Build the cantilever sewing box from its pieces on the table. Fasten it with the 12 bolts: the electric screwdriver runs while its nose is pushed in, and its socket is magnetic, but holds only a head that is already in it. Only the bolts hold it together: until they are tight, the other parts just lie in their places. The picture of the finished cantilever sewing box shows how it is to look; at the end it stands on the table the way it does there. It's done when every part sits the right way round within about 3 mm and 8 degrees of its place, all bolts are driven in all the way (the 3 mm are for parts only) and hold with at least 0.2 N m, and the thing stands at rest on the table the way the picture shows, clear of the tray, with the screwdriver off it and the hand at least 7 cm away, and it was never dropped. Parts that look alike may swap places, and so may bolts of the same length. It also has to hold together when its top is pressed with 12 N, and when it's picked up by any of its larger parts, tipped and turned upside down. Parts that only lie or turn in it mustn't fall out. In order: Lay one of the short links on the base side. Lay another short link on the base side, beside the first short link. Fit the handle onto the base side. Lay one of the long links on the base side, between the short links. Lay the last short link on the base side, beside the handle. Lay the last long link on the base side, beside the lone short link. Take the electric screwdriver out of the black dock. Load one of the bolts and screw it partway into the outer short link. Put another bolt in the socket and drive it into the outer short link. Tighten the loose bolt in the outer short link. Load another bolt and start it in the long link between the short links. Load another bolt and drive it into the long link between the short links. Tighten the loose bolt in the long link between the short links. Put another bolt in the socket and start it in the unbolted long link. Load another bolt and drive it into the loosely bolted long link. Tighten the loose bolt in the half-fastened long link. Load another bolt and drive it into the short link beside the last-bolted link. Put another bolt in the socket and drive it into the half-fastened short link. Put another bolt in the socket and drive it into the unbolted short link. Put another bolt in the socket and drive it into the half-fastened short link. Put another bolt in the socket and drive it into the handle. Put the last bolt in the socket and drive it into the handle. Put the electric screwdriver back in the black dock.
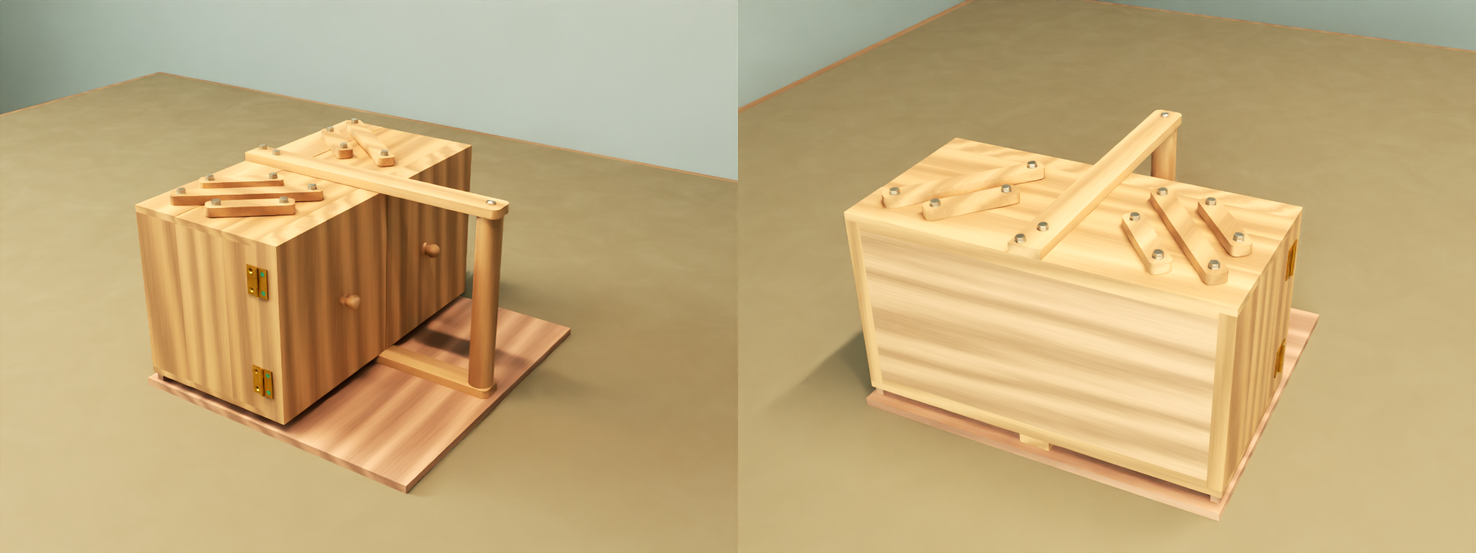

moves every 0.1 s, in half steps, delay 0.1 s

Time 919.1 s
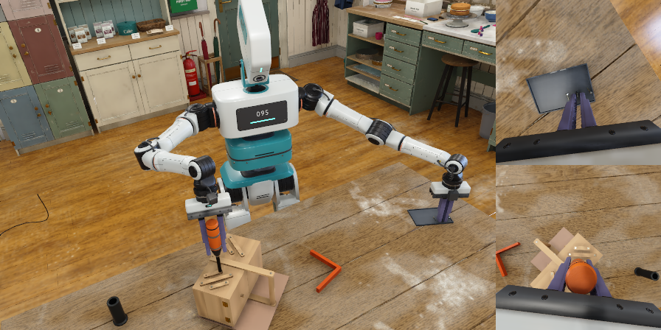C532 R463707460506596473402500479037e406660528 L675769549500600500600500495010e617690595

R500514500 L501508499
hold
L501502499
L500502500
R499516499
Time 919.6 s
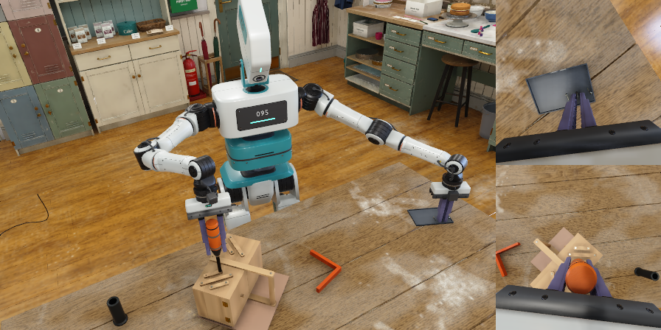C532 R463707460506596473402500479037e406660528 L676769549500600500600500495010e617689594

hold
hold
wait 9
L499502499500500500490
hold
hold
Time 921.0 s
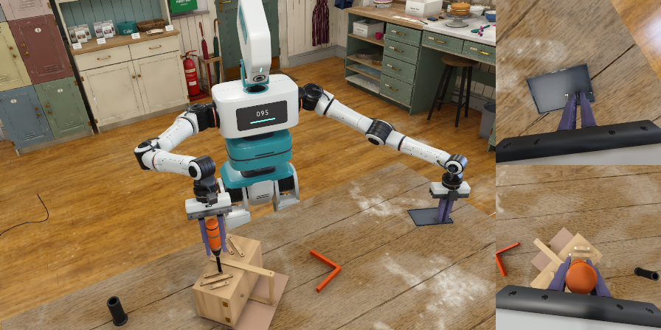C532 R463707460506596473402500479037e405660528 L676769549500600500600500495010e617690595

hold
L499502499
hold
hold
hold
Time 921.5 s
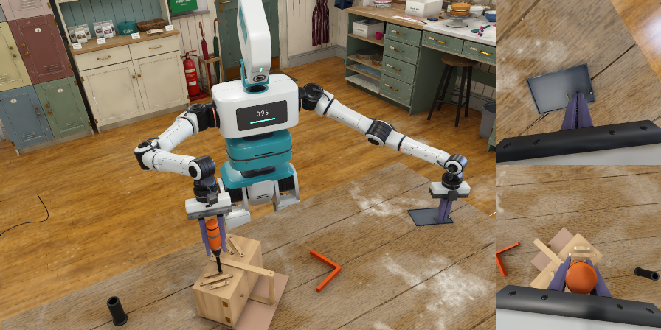C532 R463707460506596473402500479037e405660528 L675769549500600500600500495002e617690595

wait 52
R500512500 L500498500
R499502499 L499480499
R499488499 L495462497500504500500
R500478500 L481458493499520501500e514508533
R504462502500500500500 L465462488497536503500
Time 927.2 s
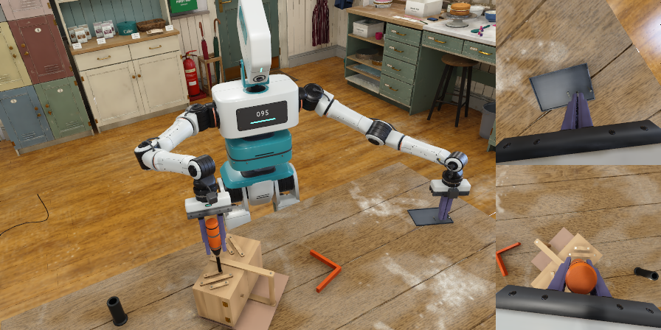C532 R463706460506596474402500479037e406659528 L674763549500600500600500492002e619692600

R517438507502502496500 L453476486495548507500
R533432513506502492500 L448488484495554507500
R558438520512504484500 L446492484494556505500
R582452529515508478500 L443492484493556504500
R597468537517508477500 L443492484493554504500
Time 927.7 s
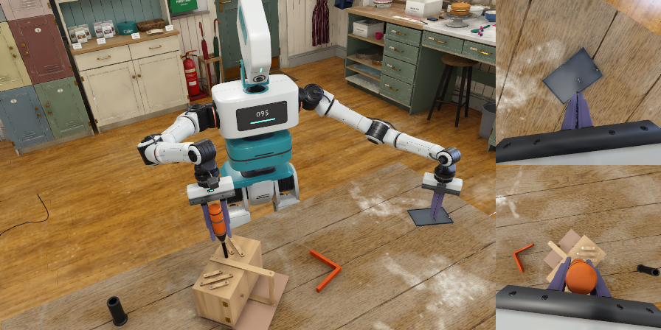C532 R472691463514597481402511482037e414653525 L661758544496600496584501446002e620697608

R603478540518508478500 L443492484493554504500
R603488537520508477500 L443494484491556505500
R603494534520506477500 L446494484490556504500
R603500534520506477500 L444492483490554501500e495512507
R603506537521508479500 L444492483490554501500
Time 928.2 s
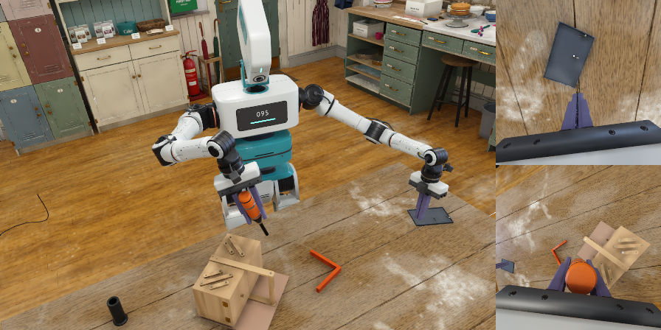C532 R501688474534594497406533494037e428654522 L646756539491599492545496411002e620699613

R601518538524508479500 L443492481490556501500
R597532537525506477500 L446492481490556501500
R586548533525506477500 L445490480487554501500
R571564528524508479500 L443490481487554501500
R554576522522508480500 L444490483489554499500
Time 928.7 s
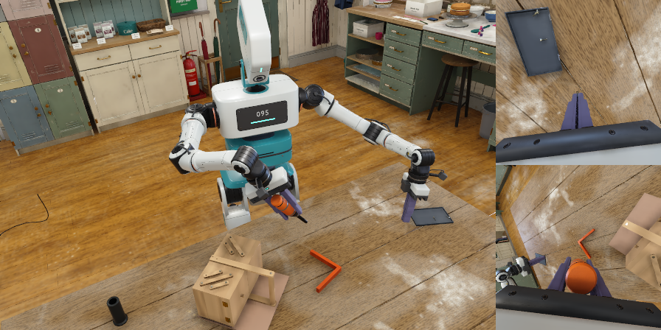C532 R527697484552584516415551510037e438666521 L630754533486598487493486401002e619701614

R541580519521504481500 L444490483486554499500
R536578516519504486500 L446492484485554498500
R533568516516504488500 L444492485485554498500
R531554520509502492500 L446492484485554498500e493510495
R527540521504500496500 L446492484485554498500
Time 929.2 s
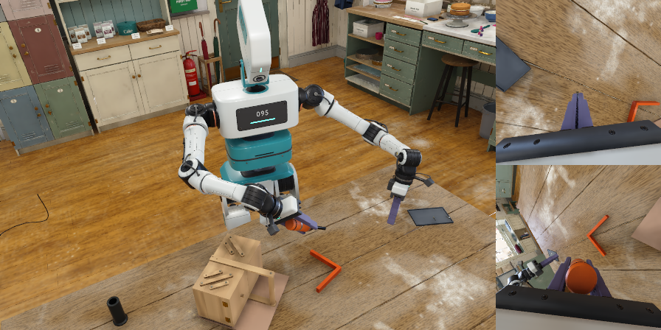C532 R538718489564571528424560524037e442681524 L615751528481597483444475421002e618702613

R520524520 L446490484485552495500
R513512512 L446490484485552495500
R505504506 L444492483483554496500
L444492483480554496500
L446492484482552495500
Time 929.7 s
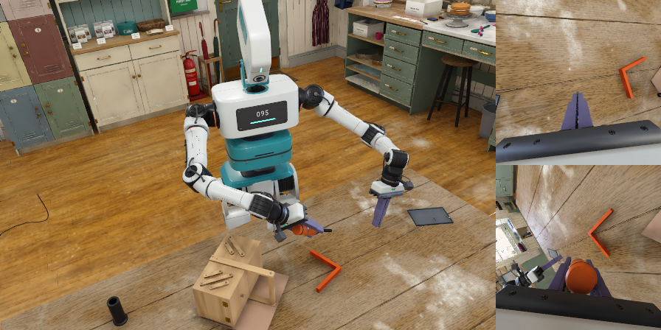C532 R542723492565570529424560525037e443683525 L599749523476595479412470463002e617703611

L444490485482552495500
L446490484481552493500
L446490484479550492500
L444490483478550493500
L444490483478552493500e487510482
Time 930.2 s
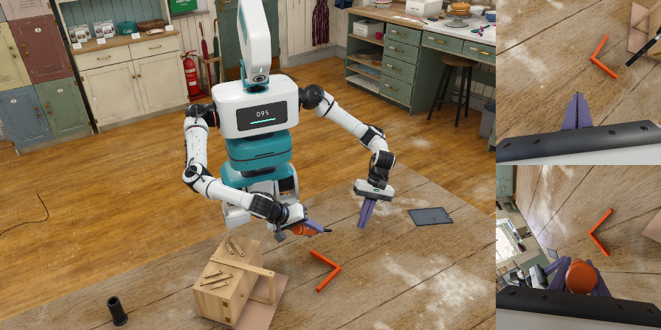C532 R542723492565570529424560525037e443683525 L583746519471593475405475515002e615704608

L443492481479552492500
L445492480479550492500
L447490483479546492500
L453492486481542493500
L462492488483534493500
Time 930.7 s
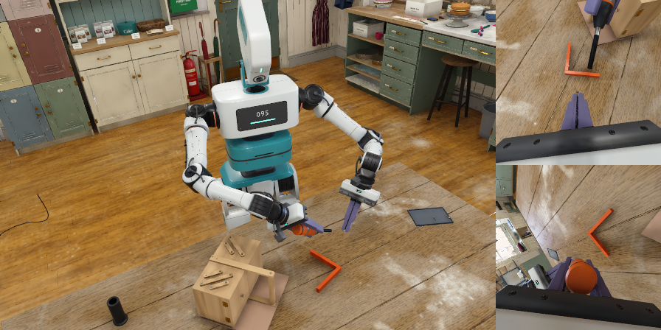C532 R542723492565570529424560525037e443683524 L568744514466590472422490561002e612706602

L471494491488526495500
L479496495490520495500
L488496495493512498500
hold
L499500501500502500500
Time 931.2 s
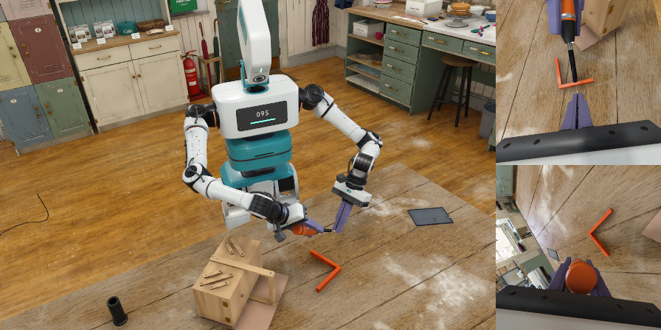C532 R542723492565570529424560525037e443683525 L562742512464588470435500576002e611706600

hold
L500500500
hold
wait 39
L497494497
L491488490
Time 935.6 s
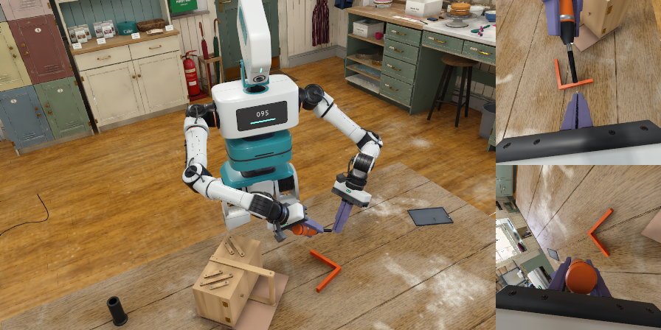C532 R542723492565570529424560525037e443683525 L562742512464589470436500577002e611706600

L487486488
L488488489
L489490491
L492492494
L493492495
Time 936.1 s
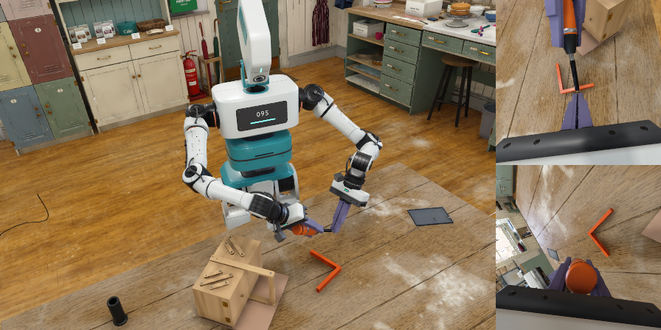C532 R542723492565570529424560525037e443683525 L559739509464589471436499577002e609705595

L495492494
hold
hold
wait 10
L495496497
L492494494
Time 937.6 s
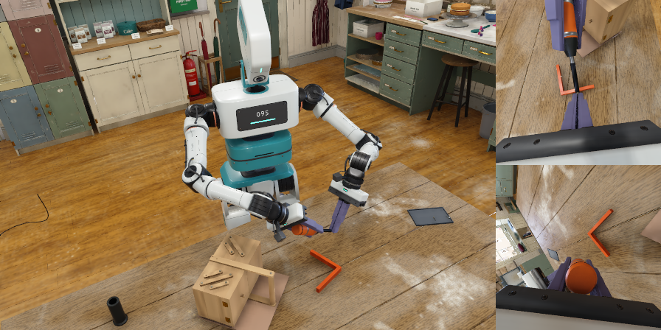C532 R542723492565570529424560525037e443683524 L558738508465589471436499577002e608704594

L489490491
L488490489
L491492492
L499496501
L504500504
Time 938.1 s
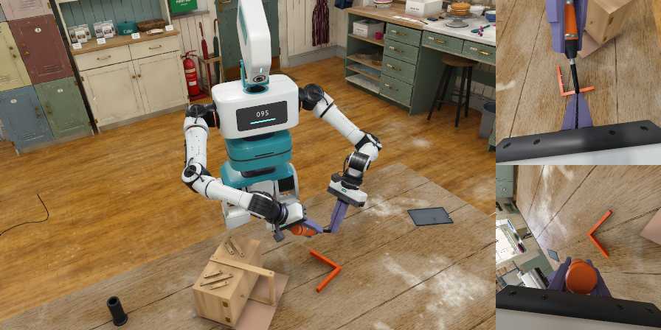C532 R541723492565570528424560525037e443683524 L557738508465589471436499576002e608704593

hold
hold
L499498499
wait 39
L499500499499500501518
hold
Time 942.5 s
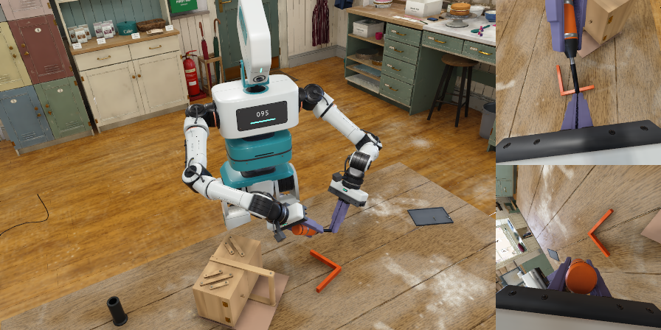C532 R542723492565570529424560525037e443683524 L558738508464589471436499577002e608704594

hold
hold
hold
hold
L503500503
L516502515
